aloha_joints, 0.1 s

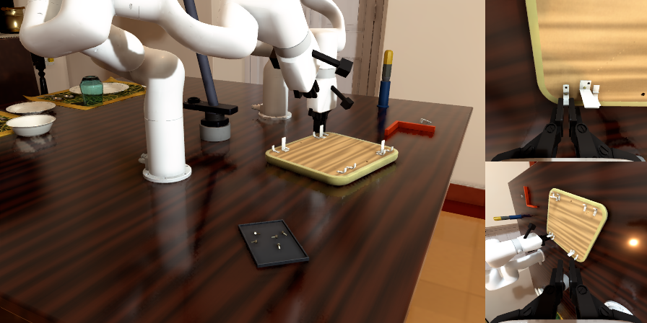R joints 68 -61 -68 143 -12 59 17, 410 -250 249, 0 70 -71, 0 -71 -70, 8. L joints 94 -12 -58 157 -20 31 38, 312 120 56, 0 0 -100, -27 -96 0, 7. Camera 766 -1201 454, -45 82 -35, 88 48 0
[1.643, -0.207, -1.006, 2.744, -0.349, 0.535, 0.670, 0.08, 1.188, -1.058, -1.179, 2.490, -0.202, 1.028, 0.295, 0.09]

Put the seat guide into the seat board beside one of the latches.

[1.643, -0.207, -1.006, 2.744, -0.349, 0.535, 0.670, 0.24, 1.187, -1.059, -1.179, 2.491, -0.203, 1.027, 0.293, 0.10]
